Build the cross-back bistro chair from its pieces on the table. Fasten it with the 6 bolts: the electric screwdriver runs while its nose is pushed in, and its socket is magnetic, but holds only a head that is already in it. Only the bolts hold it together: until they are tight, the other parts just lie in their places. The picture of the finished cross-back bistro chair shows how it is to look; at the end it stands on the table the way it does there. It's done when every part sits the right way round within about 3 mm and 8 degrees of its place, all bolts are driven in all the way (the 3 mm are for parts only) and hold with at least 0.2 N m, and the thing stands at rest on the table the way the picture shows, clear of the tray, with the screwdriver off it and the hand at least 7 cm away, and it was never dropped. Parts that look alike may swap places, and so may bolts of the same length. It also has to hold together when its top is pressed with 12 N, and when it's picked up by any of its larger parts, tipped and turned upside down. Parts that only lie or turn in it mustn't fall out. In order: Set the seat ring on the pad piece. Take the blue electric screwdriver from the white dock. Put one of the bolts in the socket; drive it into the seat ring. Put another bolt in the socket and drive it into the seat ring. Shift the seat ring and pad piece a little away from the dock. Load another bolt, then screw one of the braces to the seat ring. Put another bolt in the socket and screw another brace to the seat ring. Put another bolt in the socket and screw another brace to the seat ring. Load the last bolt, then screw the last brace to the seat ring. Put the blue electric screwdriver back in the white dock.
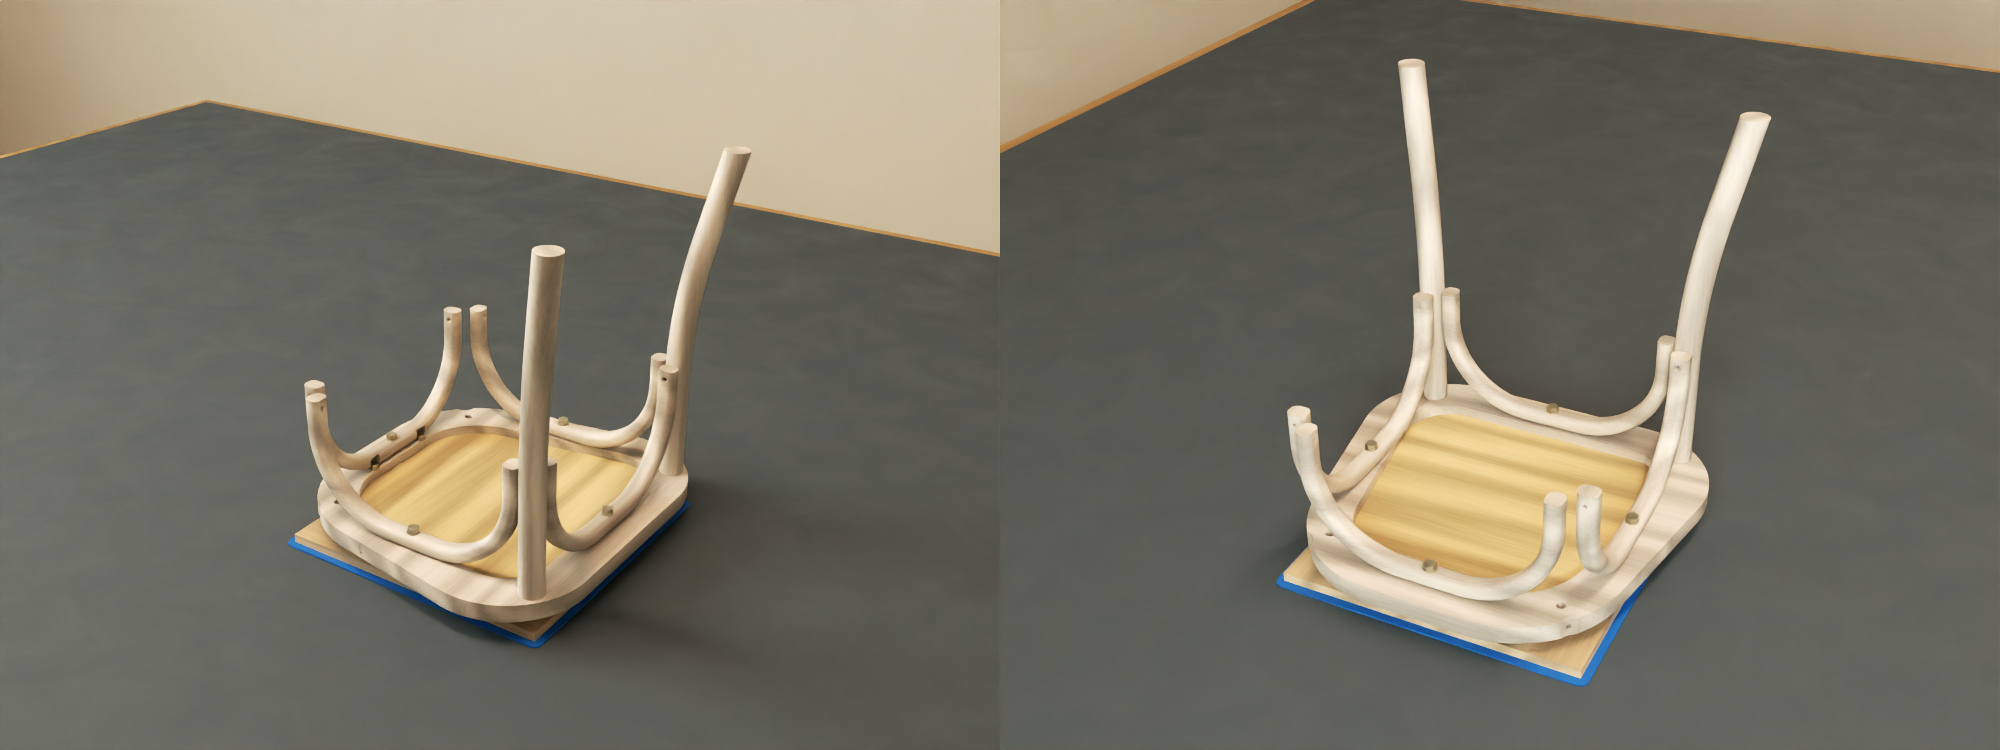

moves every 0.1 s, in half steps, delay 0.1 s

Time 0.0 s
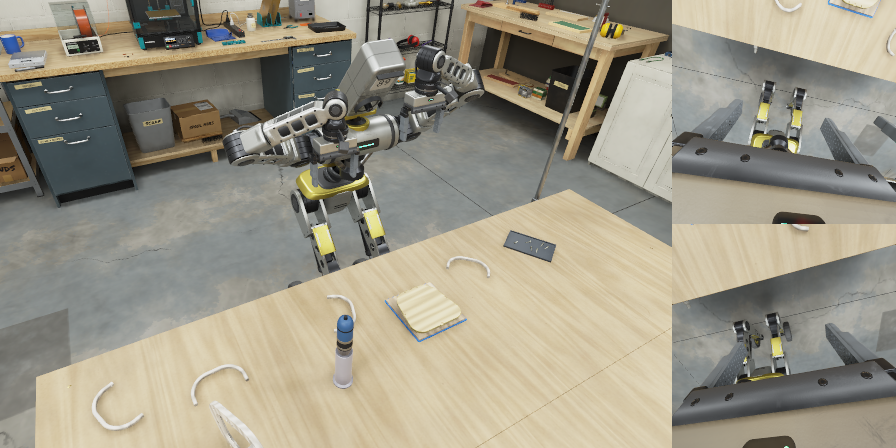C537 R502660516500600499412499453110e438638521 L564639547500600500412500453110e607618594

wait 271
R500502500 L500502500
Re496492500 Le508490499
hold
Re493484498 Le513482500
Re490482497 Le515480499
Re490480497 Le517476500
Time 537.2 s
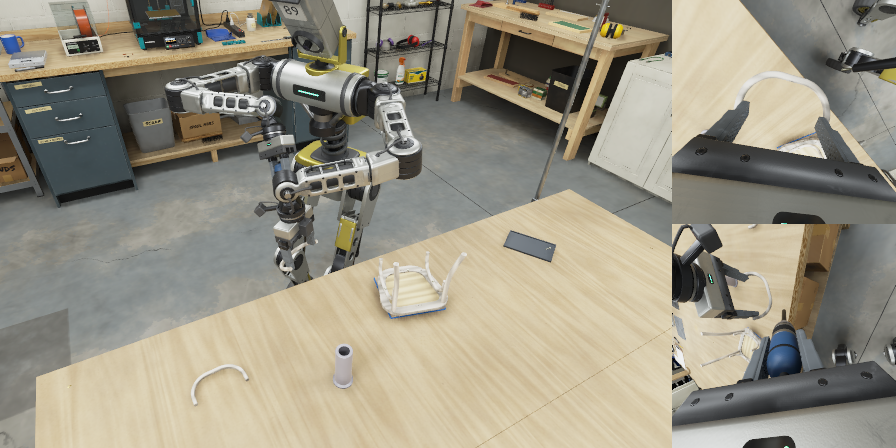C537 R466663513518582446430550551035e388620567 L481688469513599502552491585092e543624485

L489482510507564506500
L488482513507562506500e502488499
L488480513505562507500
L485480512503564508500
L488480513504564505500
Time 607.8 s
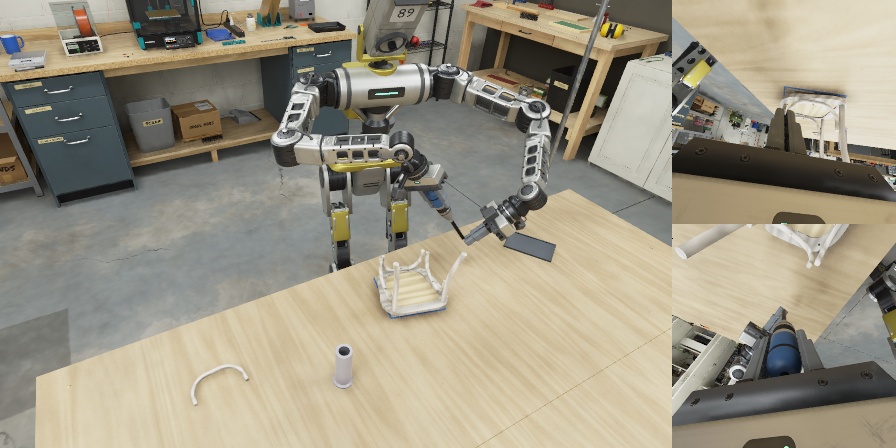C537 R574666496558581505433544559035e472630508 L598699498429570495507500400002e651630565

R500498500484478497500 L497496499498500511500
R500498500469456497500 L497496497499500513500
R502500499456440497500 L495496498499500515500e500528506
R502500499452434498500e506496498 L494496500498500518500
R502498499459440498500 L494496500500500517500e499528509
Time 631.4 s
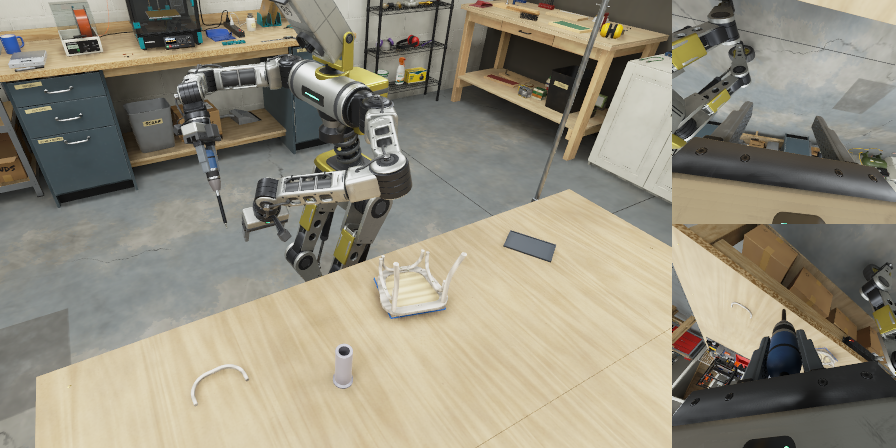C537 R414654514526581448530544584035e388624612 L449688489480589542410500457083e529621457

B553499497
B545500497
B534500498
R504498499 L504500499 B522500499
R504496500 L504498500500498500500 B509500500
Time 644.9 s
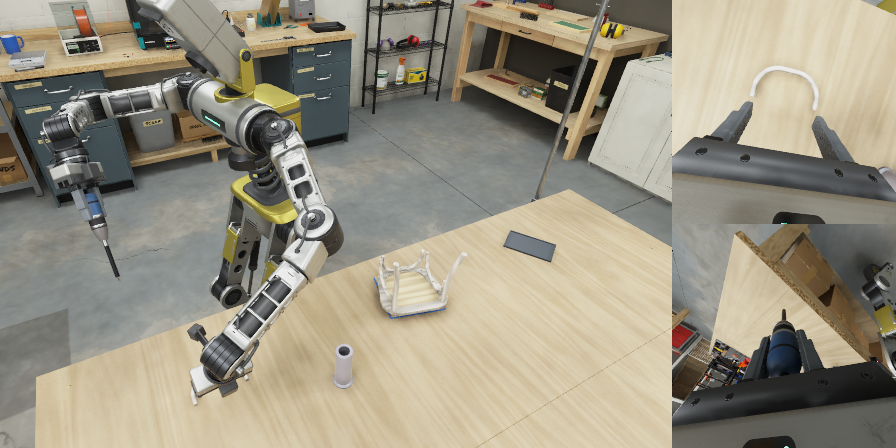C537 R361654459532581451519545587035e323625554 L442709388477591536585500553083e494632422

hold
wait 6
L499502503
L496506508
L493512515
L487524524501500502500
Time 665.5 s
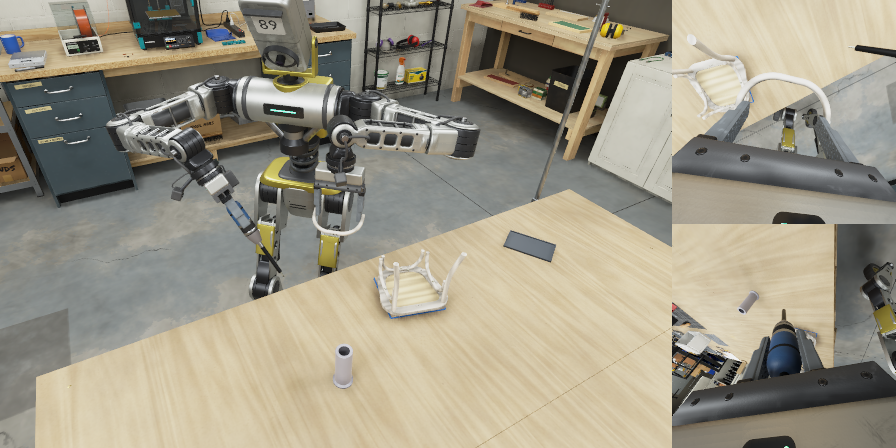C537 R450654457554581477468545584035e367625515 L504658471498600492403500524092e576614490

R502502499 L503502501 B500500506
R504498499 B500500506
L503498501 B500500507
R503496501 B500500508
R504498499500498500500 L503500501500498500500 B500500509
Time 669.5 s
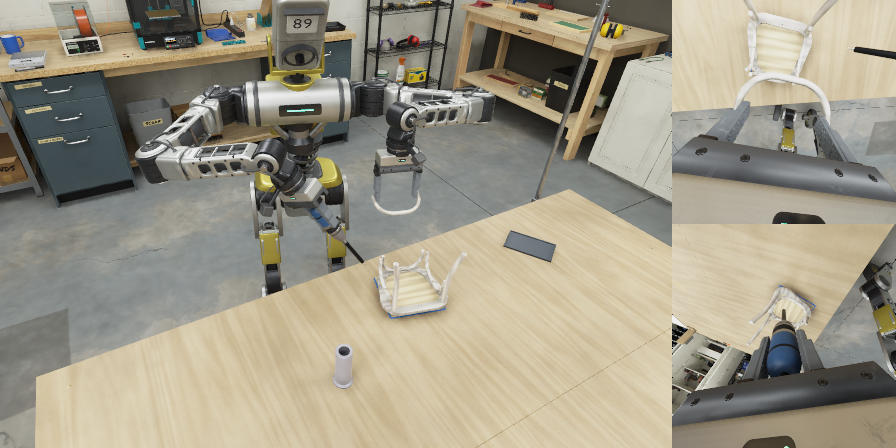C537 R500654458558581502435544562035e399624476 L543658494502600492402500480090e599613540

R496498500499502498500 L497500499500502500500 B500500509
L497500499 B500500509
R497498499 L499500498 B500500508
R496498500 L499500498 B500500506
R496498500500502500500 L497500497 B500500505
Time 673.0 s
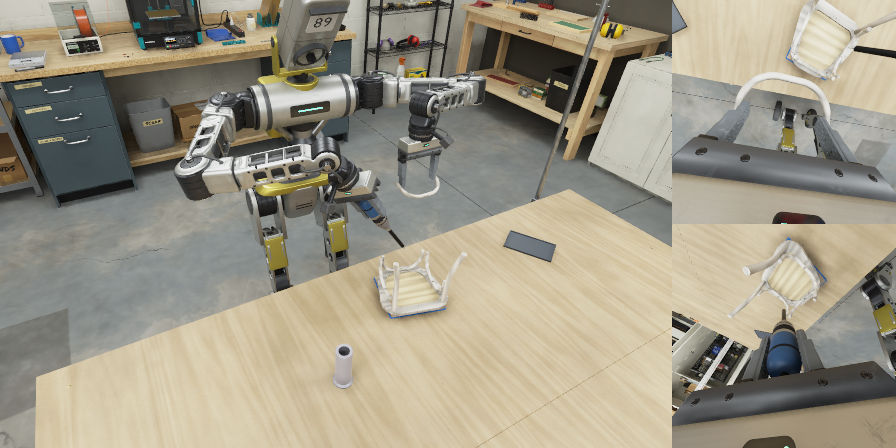C537 R528654469555581517421544543035e426625460 L560658515504600492411500455090e602614574

R501500502 L501500502 B500500517
B500500517
B500500517
L501500502 B500500518
R501498502 B500500518
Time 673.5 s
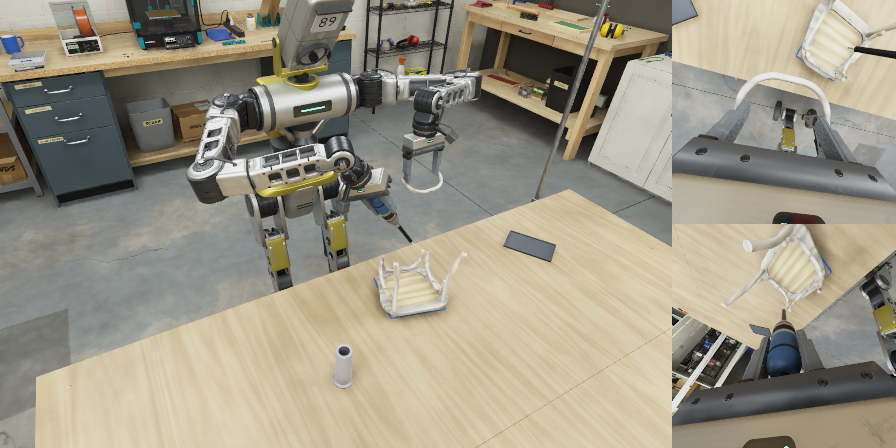C537 R535654473554581521419544538035e434625457 L564658521504600493414500449090e602614583

R503498501 B500500518
B500500518
B500500518
B500500518
B500500518
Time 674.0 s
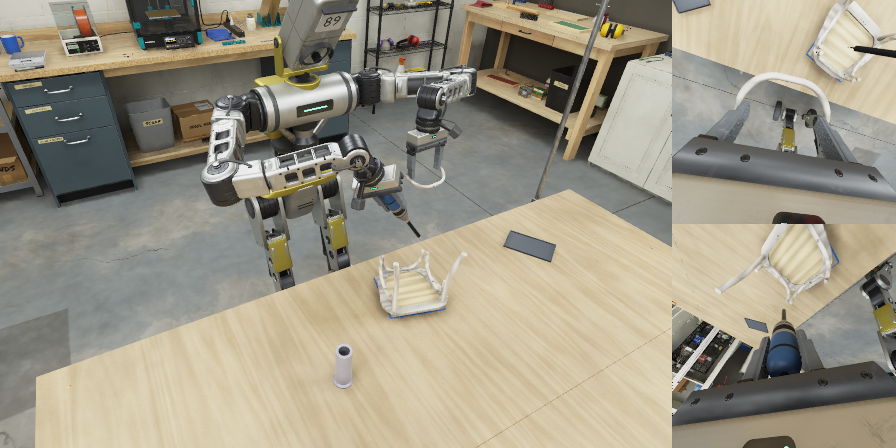C537 R542654477552581525416544532035e442625455 L567658527505600493418500443090e601614592

B500500518
B500500517
R497498499499500498500 B500500517
B500500517
B500500516
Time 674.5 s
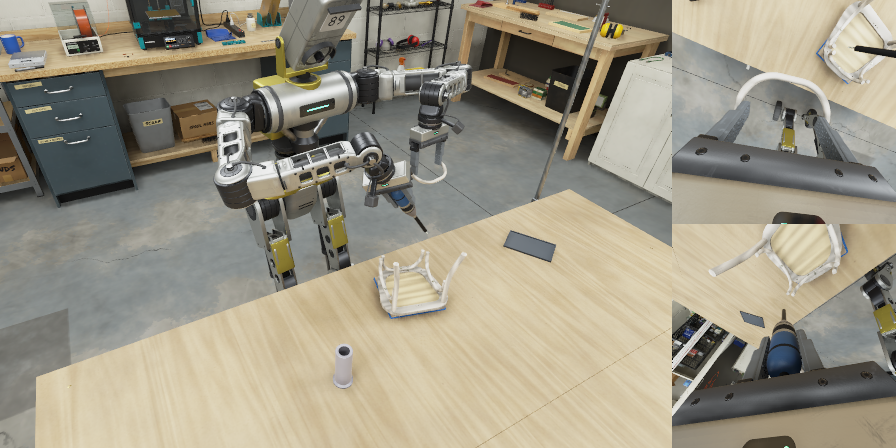C537 R547654482551581528415545526035e449625453 L569658534505600493422500438090e599614600

L499498498 B500500515
R497498499 B500500515
L499500498 B500500515
B500500514
R497498499 L499500498 B500500513
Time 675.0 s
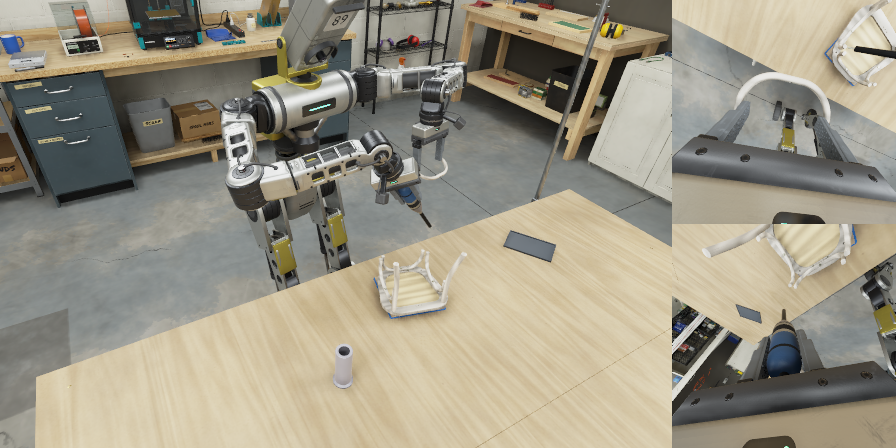C537 R552654486550581531413545521035e456625452 L571658539506600494425500434090e597614607

R497498497500502500500 L499500496500502500500 B500500512
B500500512
R497498499 L497500499 B500500511
R497498499 L499500498 B500500510
R497498497 L499500496 B500500509
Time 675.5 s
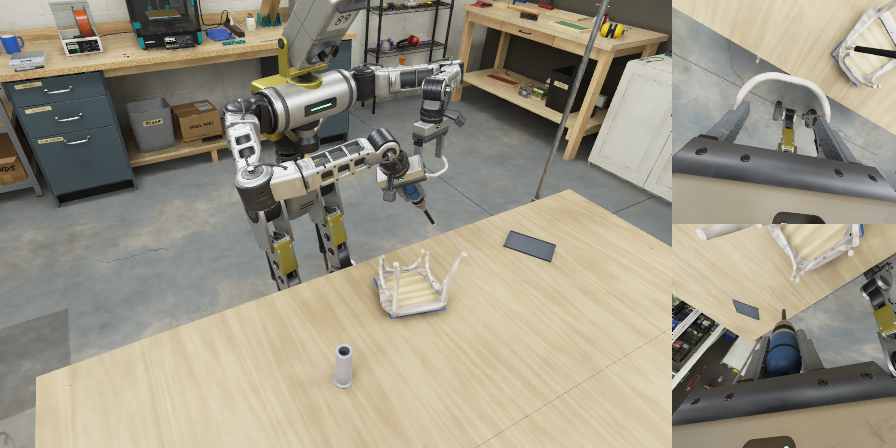C537 R555654490548581532412545518035e461625451 L572658543506600494428500431090e595614612

R497498497 L499500496 B500500508
R497498497 L499500498500502500500 B500500507
R497498497500502500500 L499500498 B500500506
L499500496 B500500505
R497498499 B500500504
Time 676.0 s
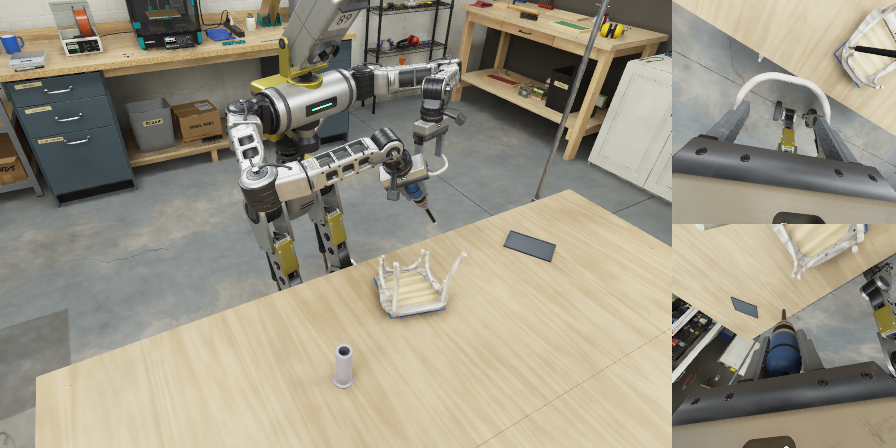C537 R556654491547581533412544517035e463625451 L573658545506600494429500430090e594614615

R497498497 L499500496
R497498497 L499498496500502500500 B500500502
R497498497502502499500
R500498500 L501500502 B500500508
R507498508500498500500 L502500510500496500500 B500500519
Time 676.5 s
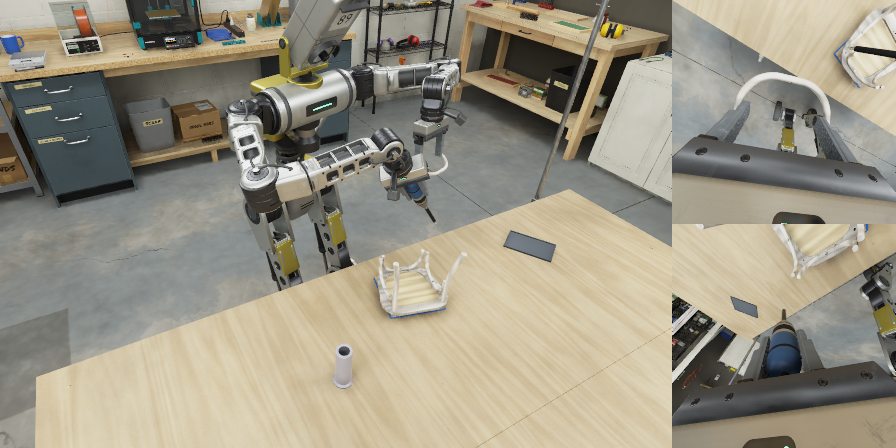C537 R557654491547581534412544517035e463625450 L573658545506600494429500430090e594614615

R518498519500494500500 L506500521500494500500 B500500527
R516498522500494500500 L506500523498494501500 B500500522
R501498504499498498500 L500500504500500500500
R485498482499504498500 L495500481500504500500
R482498475502506499500 L494500472500506500500
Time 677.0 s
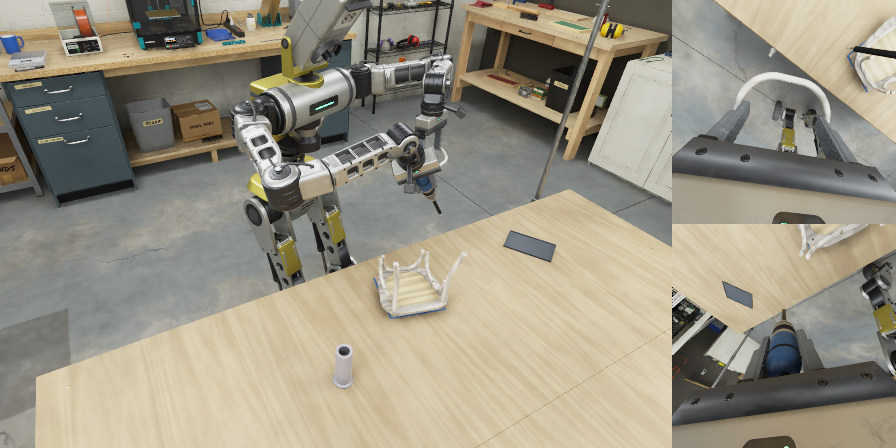C537 R563654499544581537411545508035e474625451 L574658554506600494435500424090e589614627

R488498485500504500500 L496500484500504500500
R495498498500502500500
hold
hold
hold
hold
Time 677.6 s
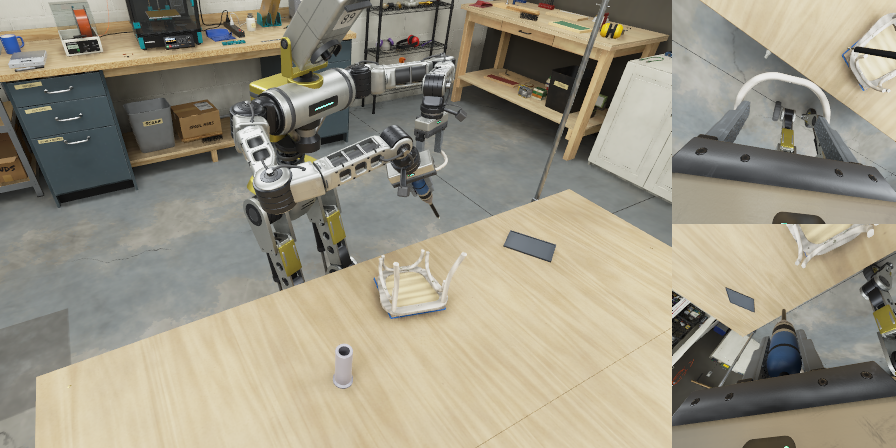C537 R561654496545581536411545511035e470625450 L574658551506600494433500425090e591614622

hold
hold
hold
hold
hold
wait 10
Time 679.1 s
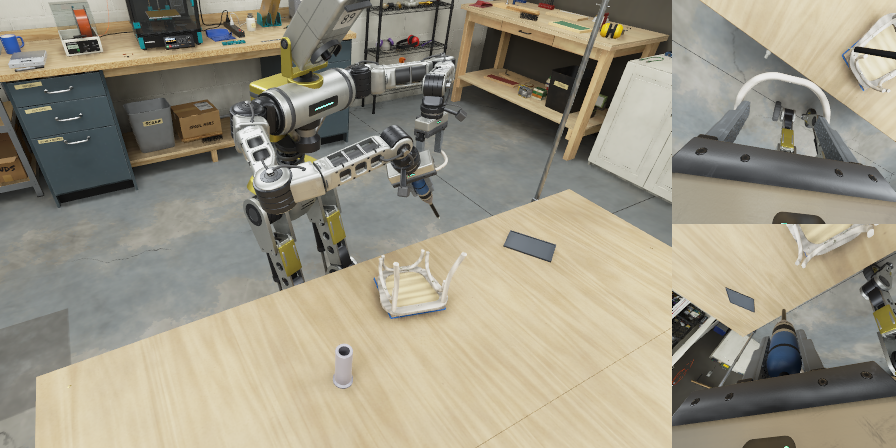C537 R561654496545581536411544511035e470625450 L574658551506600494434500425090e591614622

hold
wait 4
R497488497 L497504491
R493476492 L493510475
R494454477502508506500 L488516455497514499500
R496432461504518516500 L485522437492534496500
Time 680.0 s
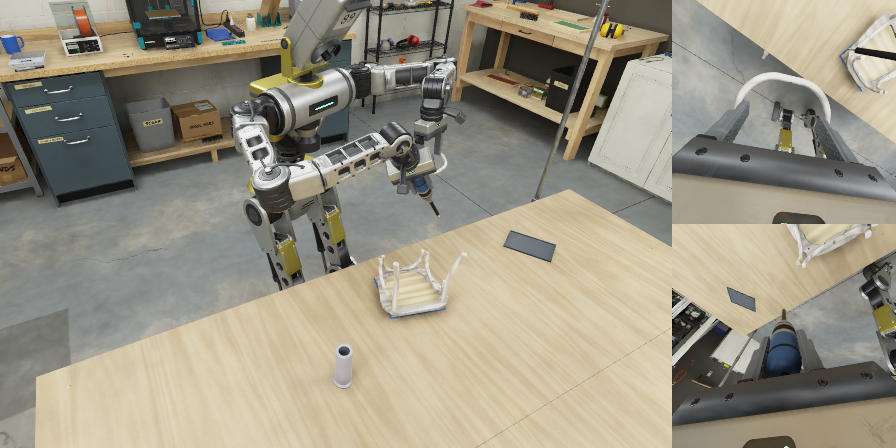C537 R560651495545582536411544512035e470624449 L573660547506600494433499426092e591614620

R502422448503530525500 L485524431488548491500
R503426439504542533500 L487524435488558490500
R502438431502548535500 L489522440487562488500
R501454423502550533500 L491518446488562485500
R502474418499550532500 L491518452487560483500e501506478
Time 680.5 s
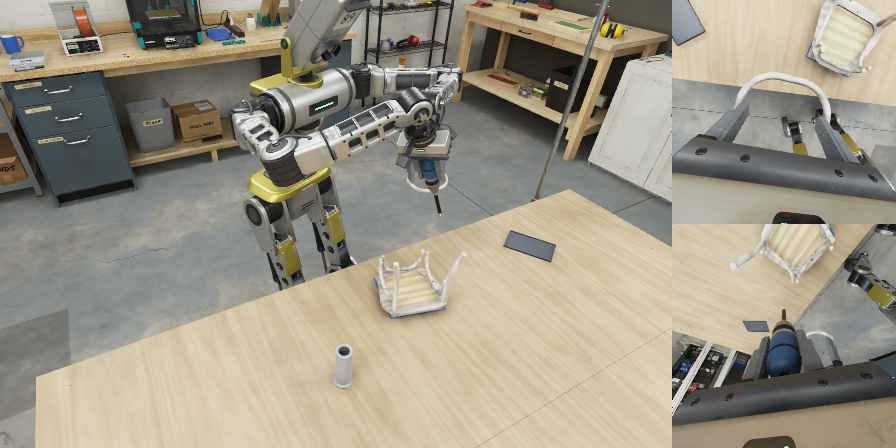C537 R560633479532591525412518544035e476610452 L570666530508598480406501467092e593618607

R501490415497552531500 L491520452487560481500
R502506414494554530500 L492518456488560479500
R507522414493554528500 L492518460489560476500
R510542417490554525500 L492516460489558476500
R510560422487552524500 L492516460490558474500
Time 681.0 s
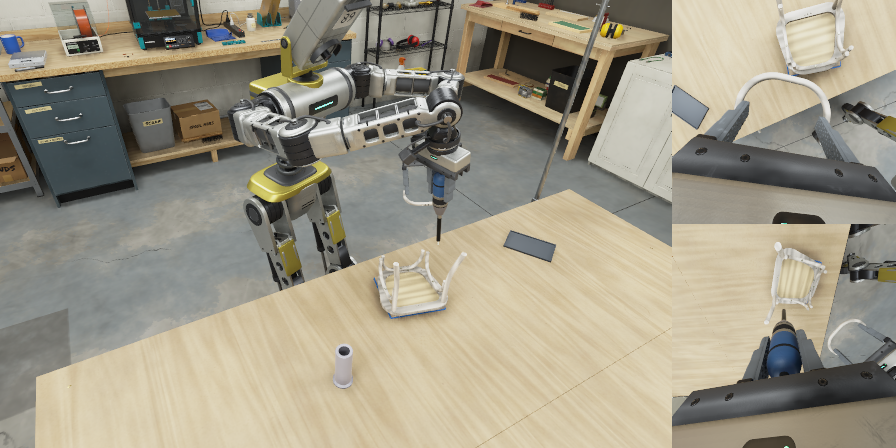C537 R562634456513599510442499581035e485602459 L568671518512593465404520521092e594620602

R507574431488542519500 L492514460490558472500
R503580445490532512500 L491512459489556470500e499500481
R501568461494518507500e519526510 L491514459490554467500
R499546475497506503500 L494512460492554467500
R500520487 L493512462491554465500
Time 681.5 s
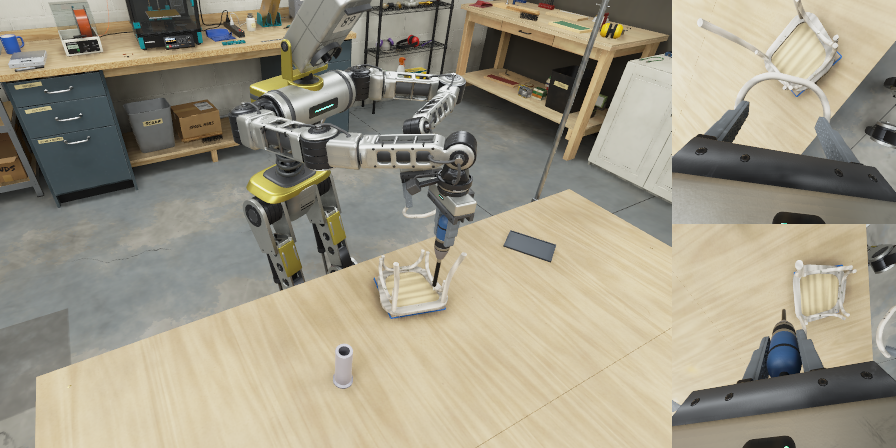C537 R563652441502600500469500595035e495608465 L566675506514586450437547562092e593622597

L491518463491552463500
L493516462490550461500
R500498500 L493516462492548460500
L491516463493548458500
L490514461493546458500
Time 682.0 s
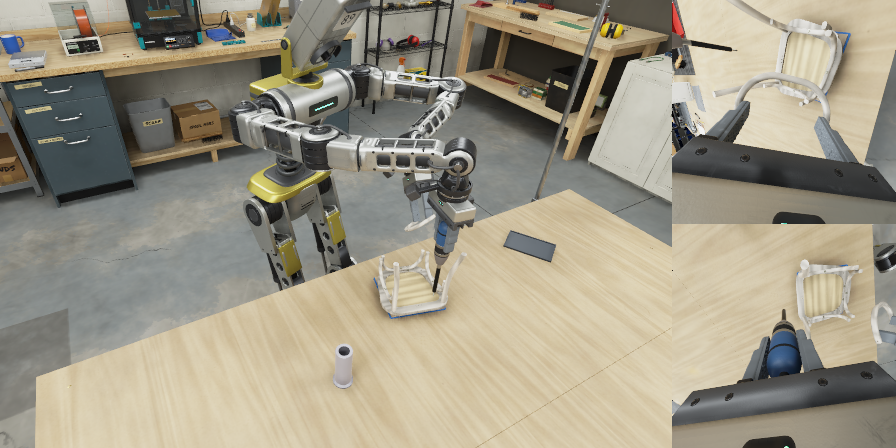C537 R563654440502600500469501595035e495609465 L564680496516576437492565576090e593623591

L491514463492546456500
L493516462494544453500
L493518462493542451500
L492518460493540451500
L490520461493538451500
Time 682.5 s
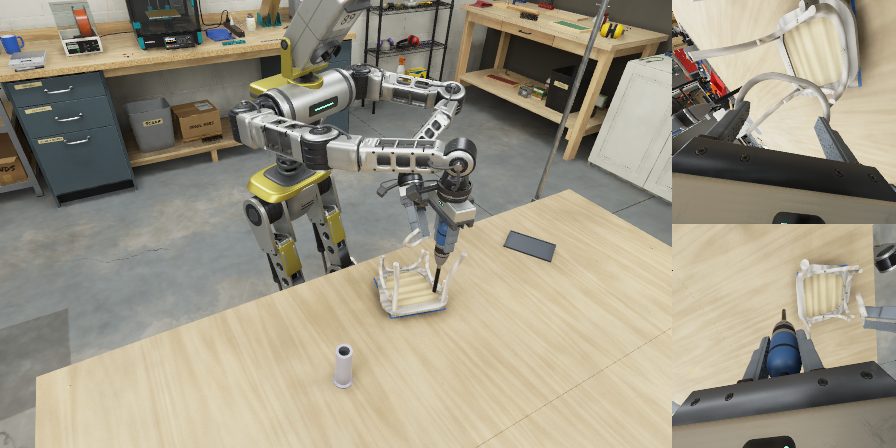C537 R563654440502600500469501595035e495609465 L562684485518564425550559563090e591624583

L489520459494538449500
L489526459495536446500
L493532458493534445500
L492538456493532445500
L490542455495530444500
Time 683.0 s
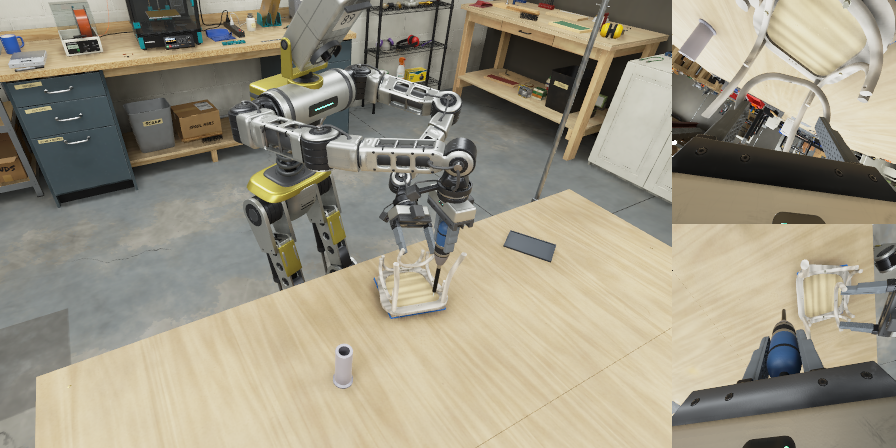C537 R563654440502600500469501595035e495609465 L560692474520550416590525536092e587628572

L492544450497522456500e464526449
L498548448497512475500
L502538459498504490500
L502524478
L504508492
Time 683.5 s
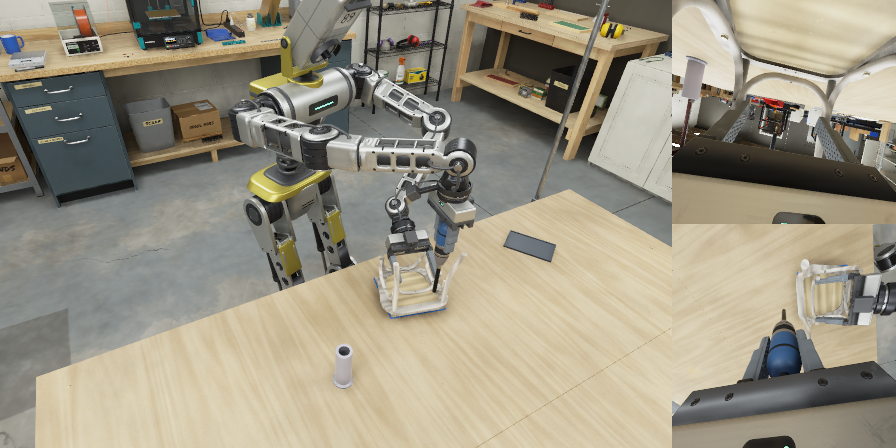C537 R563654440502600500469501595035e495608465 L559703461521543412597499523092e578636560

L501502497
hold
hold
hold
hold
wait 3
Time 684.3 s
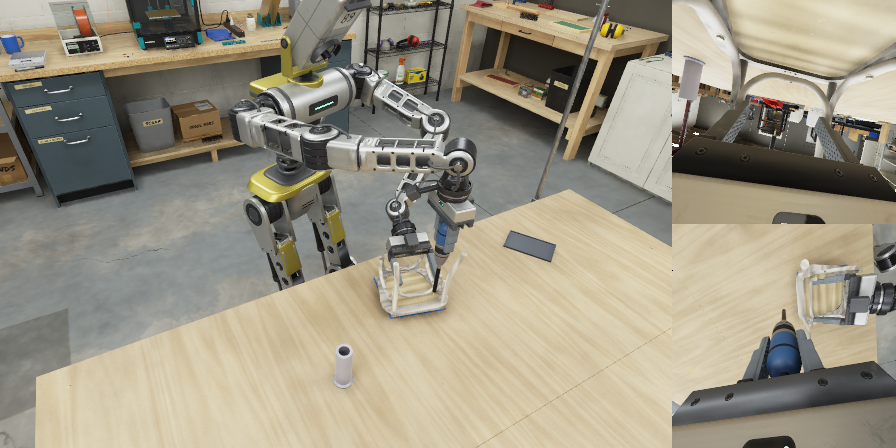C537 R563654440502600500469501595035e495608465 L559703461521543412597500523092e577637559

hold
hold
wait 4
L499500498
L500500489
L503502480497500499500
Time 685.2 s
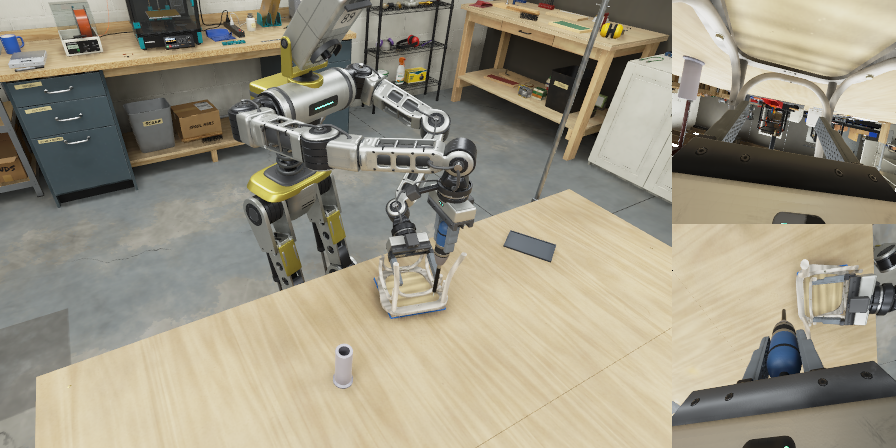C537 R563654440502600500469501595035e495608465 L559703460521543412597500523092e577637559

L506504475
L502506478497500499500
L501508485
L500508494
L499506498
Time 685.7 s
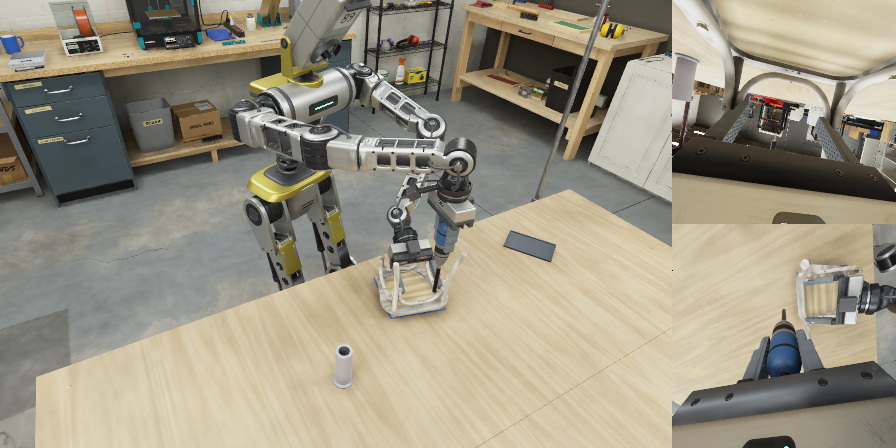C537 R563654440502600500469501595035e495608465 L560705455521541411597500523092e574640557

L500504500
L500502500
L502502499
hold
L501502502
